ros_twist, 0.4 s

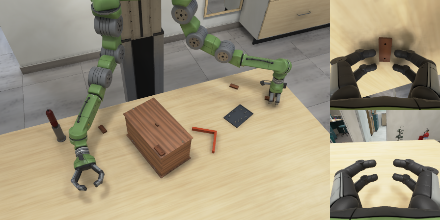R 711 -469 867, 97 0 -26, 0 -100 -1, 33, tips 18 -25 131, 18 24 130, -18 25 131, -18 -24 130. L 464 632 763, 6 8 -99, -82 58 0, 36, tips 18 26 131, 18 -26 131, -18 -26 131, -18 26 131. Base. Camera 1302 -356 1988, -61 22 -76, 34 94 0

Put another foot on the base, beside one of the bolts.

right_twist: {linear: {x: 0.000, y: -0.001, z: 0.001}, angular: {x: 0.00, y: 0.00, z: 0.00}}
right_gripper: {position: 0.033}
right_thumb: {thumb_x: 0.000, thumb_y: 0.000, thumb_z: 0.000}
right_index: {index_x: 0.000, index_y: 0.000, index_z: 0.000}
right_middle: {middle_x: 0.000, middle_y: 0.000, middle_z: 0.000}
right_ring: {ring_x: 0.000, ring_y: 0.000, ring_z: 0.000}
left_twist: {linear: {x: 0.000, y: 0.001, z: -0.005}, angular: {x: 0.00, y: 0.00, z: 0.00}}
left_gripper: {position: 0.026}
left_thumb: {thumb_x: 0.000, thumb_y: -0.018, thumb_z: -0.001}
left_index: {index_x: 0.000, index_y: 0.015, index_z: 0.000}
left_middle: {middle_x: 0.000, middle_y: 0.016, middle_z: 0.000}
left_ring: {ring_x: 0.000, ring_y: -0.015, ring_z: 0.000}
cmd_vel: {linear: {x: 0.000, y: 0.000}, angular: {z: 0.000}}
